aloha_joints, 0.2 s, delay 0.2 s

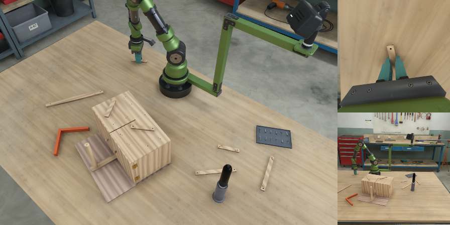R joints 54 27 -46 135 28 37 -82, -31 -286 773, 0 0 -100, 85 53 0, 14. Camera 813 622 1745, -50 -41 -76, -63 77 0
[0.949, 0.463, -0.803, 2.359, 0.494, 0.637, -1.429, 0.15]

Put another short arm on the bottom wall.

[0.742, 0.299, -0.983, 2.368, 0.221, 0.752, -1.282, 0.00]
